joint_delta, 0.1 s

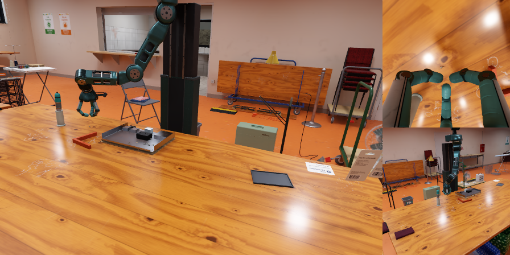R joints 50 23 70 -39 -99 -82, 299 -360 69, 2 0 -100, 88 48 2, 15, tips 0 -16 137, 14 8 136, -14 8 137. Torso joints 753. Base. Camera 1257 692 494, -86 -38 -34, -41 91 5

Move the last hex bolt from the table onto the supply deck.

R501508480493515488501t500500500i500500500m500500500 B500500500
